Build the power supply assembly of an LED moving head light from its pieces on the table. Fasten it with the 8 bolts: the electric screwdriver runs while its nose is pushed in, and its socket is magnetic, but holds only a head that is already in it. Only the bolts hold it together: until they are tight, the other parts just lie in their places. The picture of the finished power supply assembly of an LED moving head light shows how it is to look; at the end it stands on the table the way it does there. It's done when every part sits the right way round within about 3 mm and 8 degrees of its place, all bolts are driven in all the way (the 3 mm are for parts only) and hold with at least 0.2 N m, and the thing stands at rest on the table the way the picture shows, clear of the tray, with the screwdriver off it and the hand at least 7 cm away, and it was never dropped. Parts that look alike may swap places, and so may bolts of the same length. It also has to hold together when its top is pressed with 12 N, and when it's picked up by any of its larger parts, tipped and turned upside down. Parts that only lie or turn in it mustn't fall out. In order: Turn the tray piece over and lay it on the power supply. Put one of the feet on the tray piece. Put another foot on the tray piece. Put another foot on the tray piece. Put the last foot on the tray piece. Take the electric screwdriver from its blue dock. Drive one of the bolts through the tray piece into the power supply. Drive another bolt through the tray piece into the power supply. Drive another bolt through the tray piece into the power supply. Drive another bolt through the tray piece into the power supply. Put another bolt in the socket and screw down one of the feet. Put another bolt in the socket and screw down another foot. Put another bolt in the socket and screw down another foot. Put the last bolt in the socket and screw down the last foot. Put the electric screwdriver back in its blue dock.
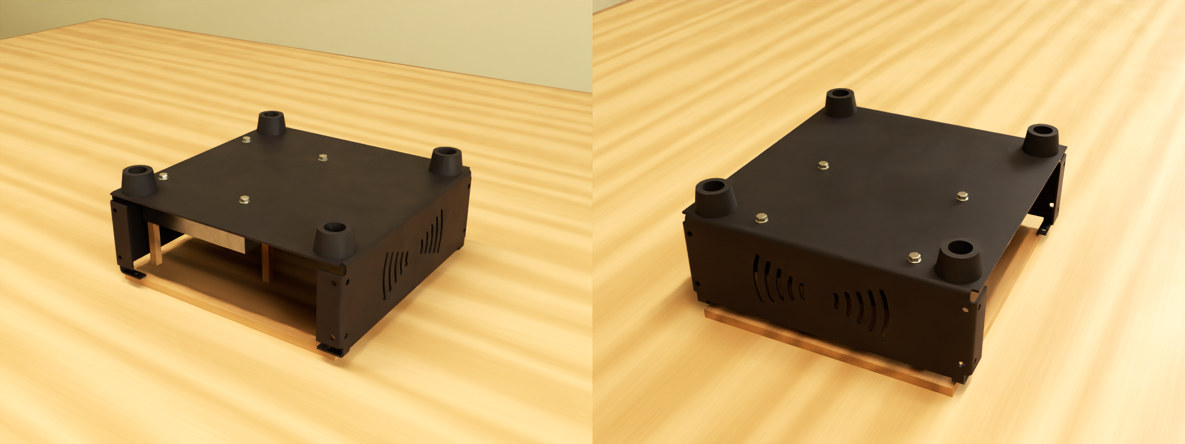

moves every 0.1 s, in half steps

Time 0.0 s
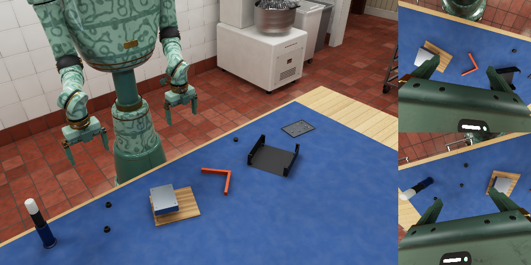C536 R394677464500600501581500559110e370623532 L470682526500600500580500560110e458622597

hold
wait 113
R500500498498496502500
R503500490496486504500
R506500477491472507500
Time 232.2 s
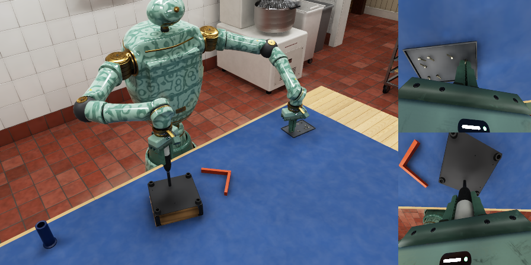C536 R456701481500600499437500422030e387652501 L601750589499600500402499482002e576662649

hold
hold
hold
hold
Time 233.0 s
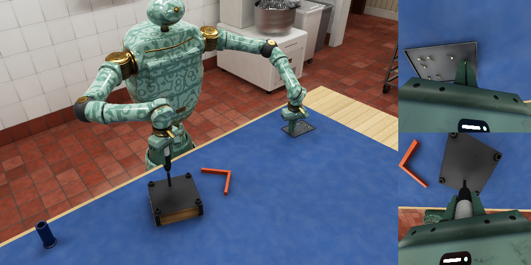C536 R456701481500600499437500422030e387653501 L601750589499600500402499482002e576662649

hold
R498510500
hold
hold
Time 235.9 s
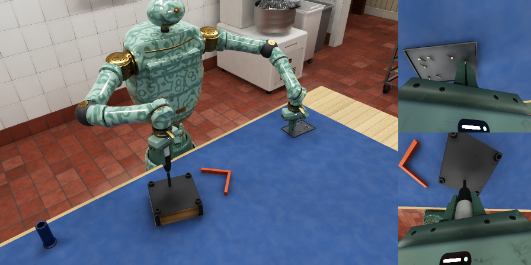C536 R456701481500600499437500422030e387657501 L601750589499600500402499482002e576663649

hold
hold
hold
hold
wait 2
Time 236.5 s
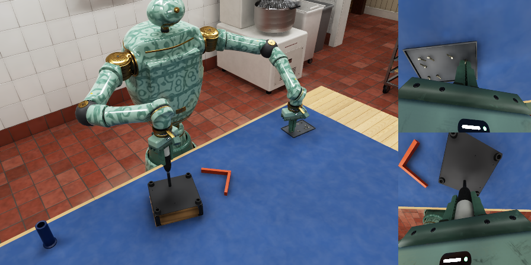C536 R456701481500600499437500422030e387657501 L601750589499600500402499482002e576663649

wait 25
R498510502
R498502502 L500492500
R500490502 L500480498
R501470506502498500500 L494460495498500500500
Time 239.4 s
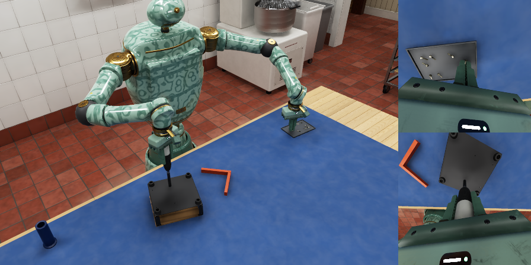C536 R456700481500600499437499422030e387656501 L601747589500600500402499482002e576662650

R509450513500494500500 L483446490494500497500
R531438533500486500500 L458444479483498494500
R555448554500478500500 L434452463473496491500
R571464568500472500500 L419466449463494488500e498484540
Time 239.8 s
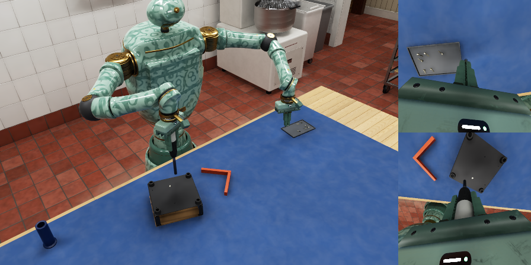C536 R463690488500600500445500416030e393650500 L593737585504599488402502480002e577657657

R577478572500466500500 L411476444457494485500
R578482577500462500500 L406480442451494485500
R578484577500460498500 L405482444447494484500
R579484575502458498500 L406480442443494484500
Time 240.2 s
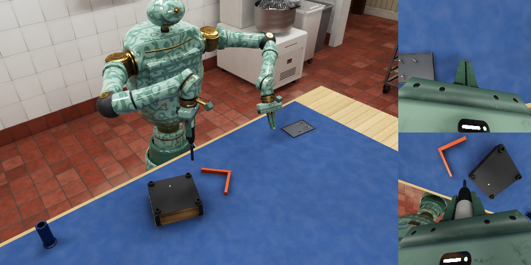C536 R481686506500600500473500404030e409648500 L571732571519586453404506473002e576659663

R577482572502458500500 L406476442441494484500
R577480572500456500500 L404474442441494484500
R579480575500456498500 L404474442439494484500
R579482575500460498500 L403472446441496484500
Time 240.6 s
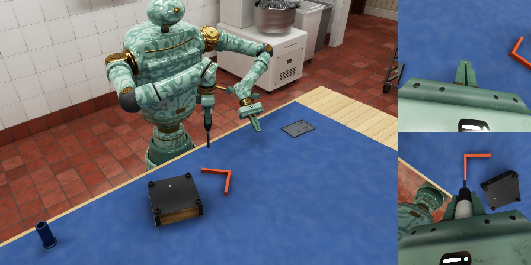C536 R498682521500600500505500400030e428646504 L551727558530557423406505467002e573672660

R577484574500462498500 L403472450445496486500
R575484574500464498500 L405472452449496489500
R571486572500468498500 L406474454455498489500
R562486561500476498500 L420478461467498490500e451568449
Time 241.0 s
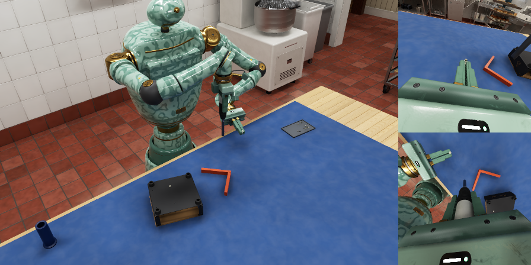C536 R514679537500600501530501405030e446644513 L532721548535525410407500464002e563691651

R549488547500484498500 L437484469477498494500
R533490532500490498500 L456490479486500495500
R520494520 L471496489492500497500
R509496509 L486498495
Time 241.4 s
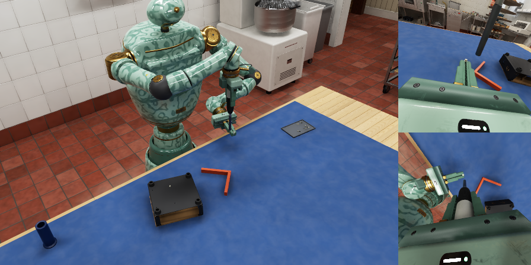C536 R521678543500600501536500407030e455643520 L523719544536515408407499463002e557699644

R502498502500500500500
L498500500
hold
hold
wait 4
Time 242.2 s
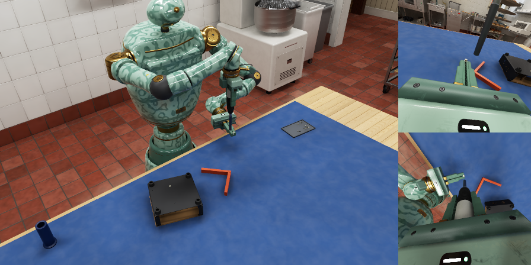C536 R521678543500600501536501407030e455643520 L523719544536515408407499463002e556700643

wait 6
R500496502
R502498504
R508498505
R513502507
R517504510
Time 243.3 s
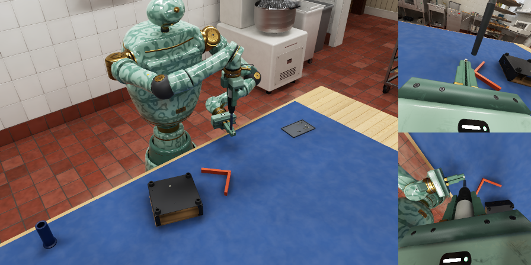C536 R522678544500600501536501407030e456643521 L523719544536515408407499463002e556700643

R513508507
R508508505
hold
hold
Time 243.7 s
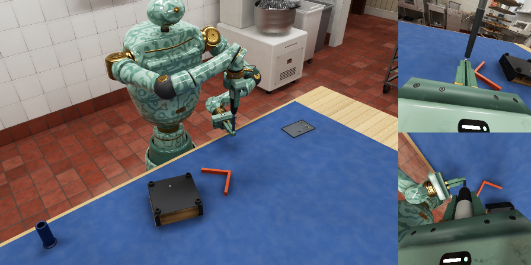C536 R524680545500600501536501407030e458645523 L523719544536516408407499463002e556700643

hold
L500498502
hold
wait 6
R500500502e502510500
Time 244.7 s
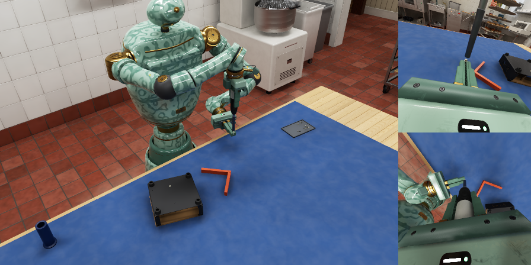C536 R524680545500600501536500407030e458645523 L523719544536515408407499463002e556699643

R498502502
R498506502 L500498500
R500506500
R500508502
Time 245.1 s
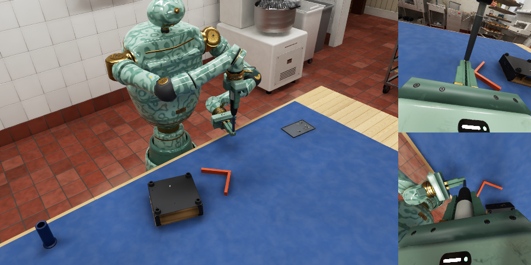C536 R524682545500600501536500407030e458647523 L523719544536516408407499463002e557700643

R500508502
R498510500
R498512500
R498512500
